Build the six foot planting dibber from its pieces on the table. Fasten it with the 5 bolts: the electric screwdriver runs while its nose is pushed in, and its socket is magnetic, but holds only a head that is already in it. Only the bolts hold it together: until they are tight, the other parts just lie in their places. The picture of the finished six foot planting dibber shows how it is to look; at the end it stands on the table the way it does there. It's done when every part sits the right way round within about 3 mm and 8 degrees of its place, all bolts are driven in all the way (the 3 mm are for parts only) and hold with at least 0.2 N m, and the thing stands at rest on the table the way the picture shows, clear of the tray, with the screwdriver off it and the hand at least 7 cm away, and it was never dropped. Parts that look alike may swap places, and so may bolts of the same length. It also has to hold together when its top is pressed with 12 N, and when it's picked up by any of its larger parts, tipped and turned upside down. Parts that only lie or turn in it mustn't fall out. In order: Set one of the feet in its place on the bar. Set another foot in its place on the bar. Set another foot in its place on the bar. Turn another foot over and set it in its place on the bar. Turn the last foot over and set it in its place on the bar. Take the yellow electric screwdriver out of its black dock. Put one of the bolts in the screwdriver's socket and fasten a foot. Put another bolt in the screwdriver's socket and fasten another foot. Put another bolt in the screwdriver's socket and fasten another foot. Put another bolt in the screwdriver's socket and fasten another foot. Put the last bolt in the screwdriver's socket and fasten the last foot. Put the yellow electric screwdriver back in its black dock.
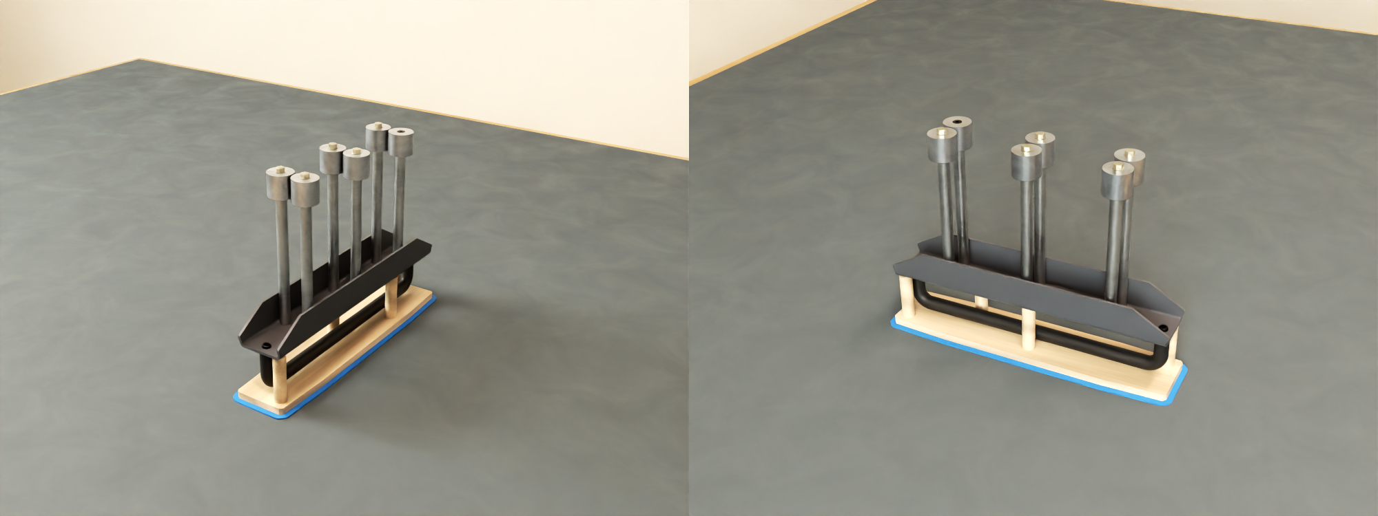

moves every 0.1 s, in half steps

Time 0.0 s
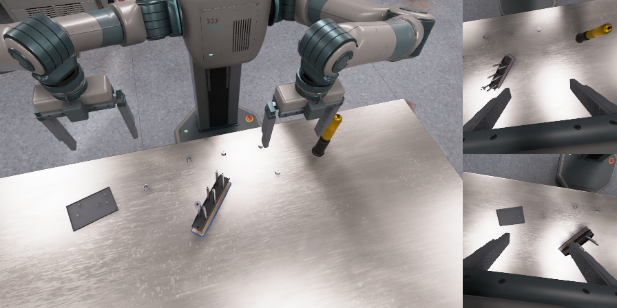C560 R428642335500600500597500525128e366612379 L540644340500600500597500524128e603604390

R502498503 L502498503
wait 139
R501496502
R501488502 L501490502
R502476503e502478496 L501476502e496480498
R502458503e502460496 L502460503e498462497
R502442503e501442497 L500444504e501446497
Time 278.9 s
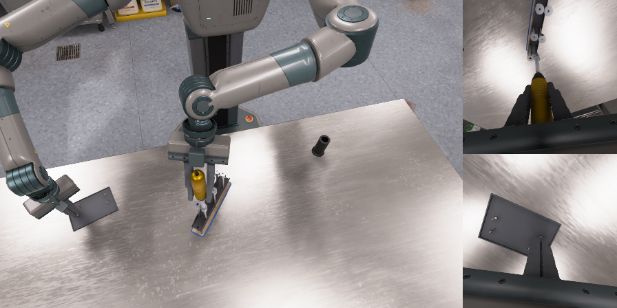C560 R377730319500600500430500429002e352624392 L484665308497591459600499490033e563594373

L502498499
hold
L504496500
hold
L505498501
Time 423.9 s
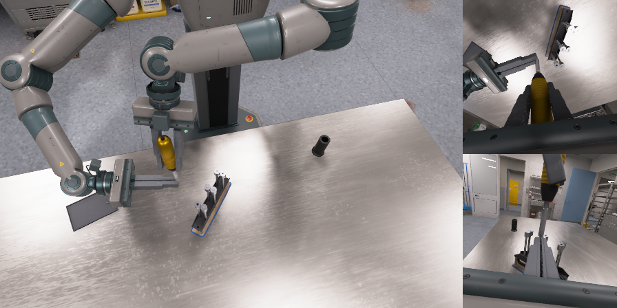C560 R466686329599509507507500400002e360647393 L465657325496591459599500490033e550586374

L502502503
R502496503 L502496503
L502494503
hold
hold
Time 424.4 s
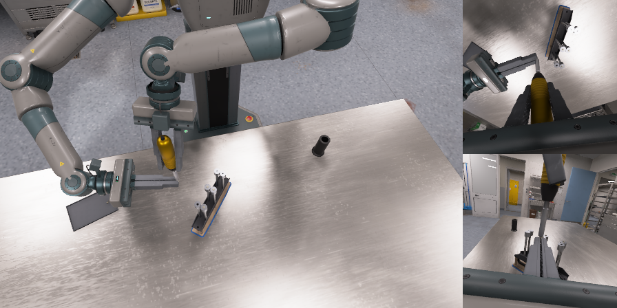C560 R466686329599509507507500400002e360647393 L465657325496591459599500490033e550586374

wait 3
L500500504
L500504504
L500508504
L500510504
hold
hold
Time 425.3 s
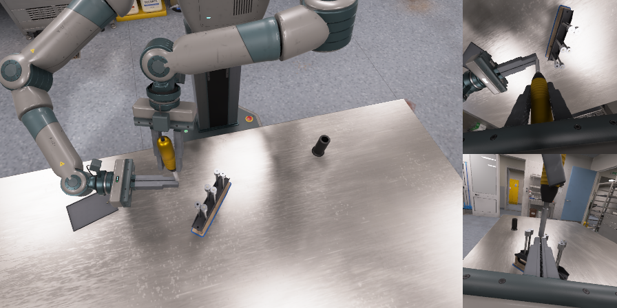C560 R466686329599510507507500400002e360647393 L465658325497591459600499490033e550586374

hold
hold
hold
hold
hold
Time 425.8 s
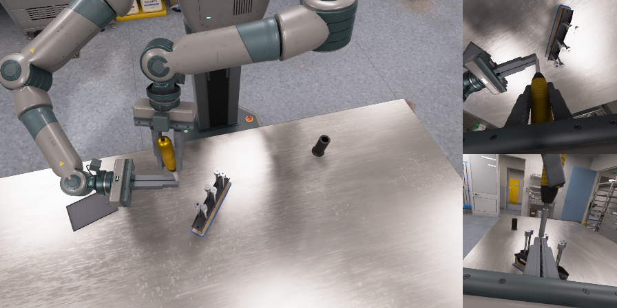C560 R466686329599510507507500400002e360646393 L465658325497591458600499490033e550586374

hold
hold
hold
L500496504
L500492504
L500492504
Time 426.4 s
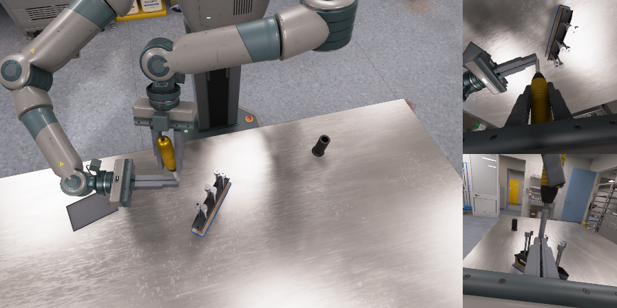C560 R466686329599509507507500400002e360647393 L465658325497591458600499490033e550586374

L500494504
hold
hold
hold
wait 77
R501498502500500500514
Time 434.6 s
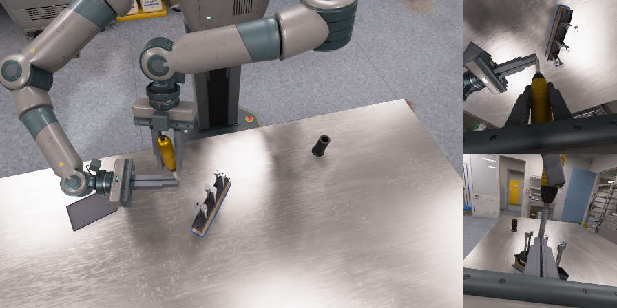C560 R466686329599509507507500400002e360647393 L465658325497591458599499490033e550586374

R501498502500500500512
hold
R499498503 L504490502
R495496503 L502484503
R486496504 L502476503
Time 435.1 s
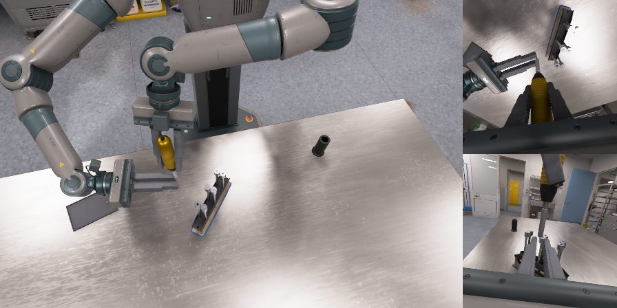C560 R466686329599509507507500400014e360647393 L465657325496591459599500490033e550586374

R473494502499500503500 L505472504
R457496502493500509500 L522476513
R441498502486498515500 L546486524
R422498502472496528500 L580496537
R407498499463492540500 L605502547
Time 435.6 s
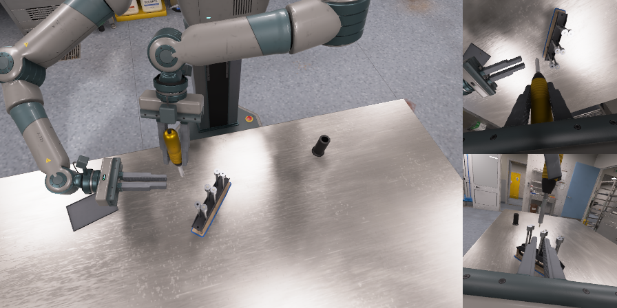C560 R456686329598517507508493401014e356641396 L471654328496591458599500490033e557583375

R398506497453488551500 L609510551
R398520500450482557500 L599516550
R405536500451478559500 L580520541
R411548499452474561520 L562518531
R419554497455470561500 L539512519
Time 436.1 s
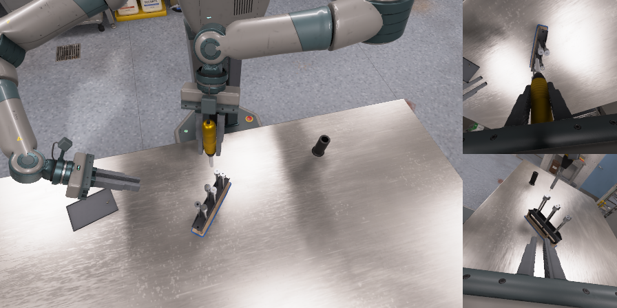C560 R436691328583555505528467410028e349627400 L490657337496591458599500490033e576583377

R425556495458466562500 L522506510
R429558498460462563500 L509500507
R428558501464460561500
R427558499467456562500
R425560498472454563500e514498476
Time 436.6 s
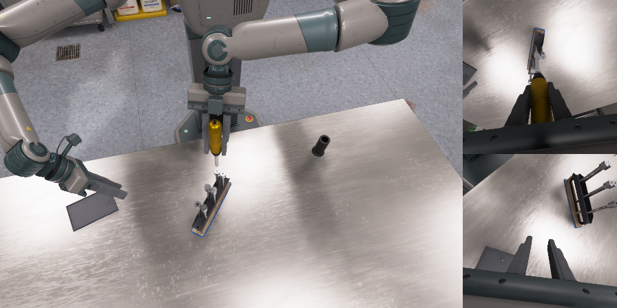C560 R420704328550587503566465434034e348624399 L493659338496591459600500490033e579583377

R425562498477454563500
R420564498481454562500
R426562500486458555500
R433558500490464546500
R452552501493474532500
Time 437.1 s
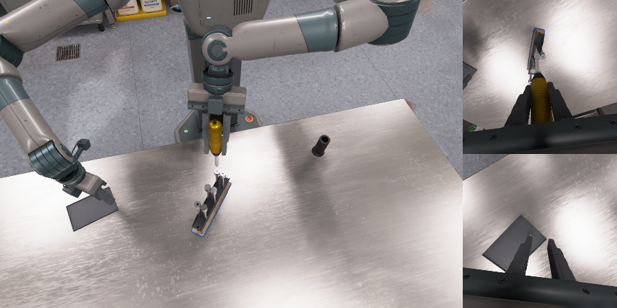C560 R404718327510599500592491463034e351625395 L493659338496591459600500490033e579583377

R470544504496484521500
R485530502498492513500
R495514503
hold
R502498503500500500500
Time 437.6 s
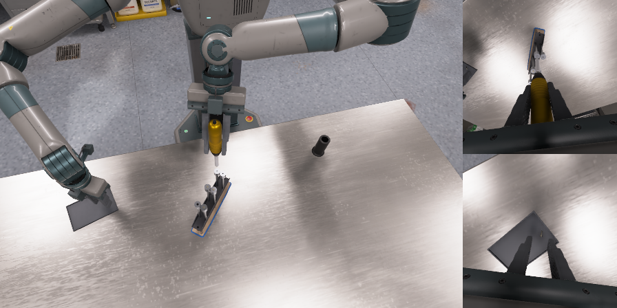C560 R400724327500600499595500470034e353628393 L493659338496591459599500490033e579583377

hold
hold
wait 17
R501498502500500500476
R501500502
R501506502500502500500
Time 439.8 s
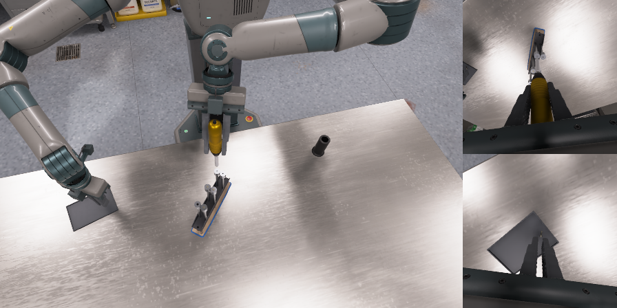C560 R400724327501600499595499470009e353628393 L493659338496591459600500490033e579583377

R504510502500504500500
R504514502
R504512502
R504512502
R501510502
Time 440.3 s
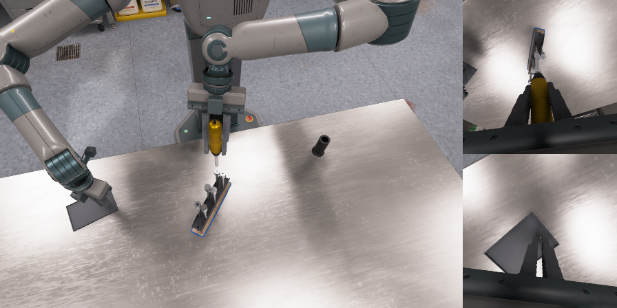C560 R400728327501600500595499468009e354629393 L493659338496591459600500490033e579583377

R501508502
R501506502
R502504503
R502504503
R501504502
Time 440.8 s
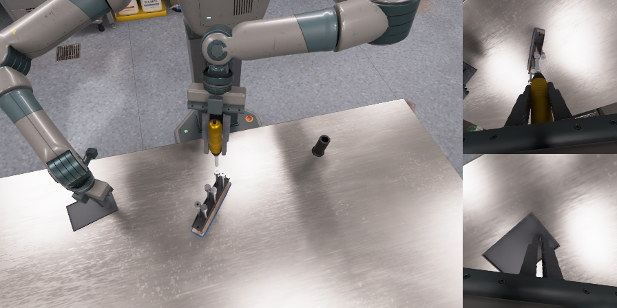C560 R400729327501600499595499468009e354630393 L493659338496591459600500490033e579583377

hold
R500502500
hold
R501500502
R501502502
R501504502
R501498502500500500491
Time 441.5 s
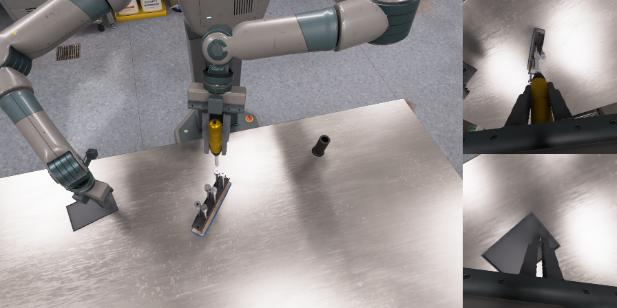C560 R400730327501600500595499468009e354631392 L493659338496591459600500490033e579583377

hold
hold
hold
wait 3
R500494500
R494486497
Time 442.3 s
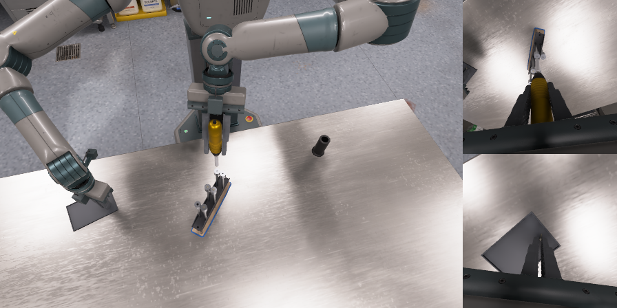C560 R400730326501600500595499468006e354631392 L493659338496591459600500490033e579583377

R487482494
R483486491
R484498493
R490506494
R495510499
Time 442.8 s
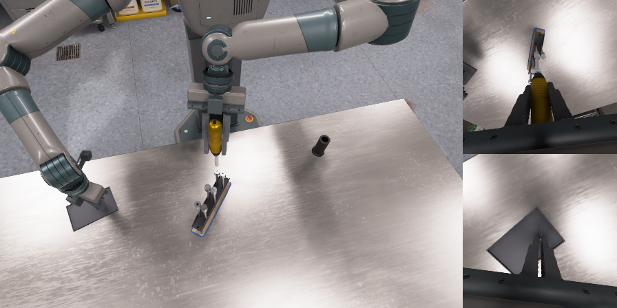C560 R397729325501600500595499468006e354630392 L493659338496591459600500490033e579583377

hold
hold
hold
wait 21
R501498502500500500514
R501496502500500500505
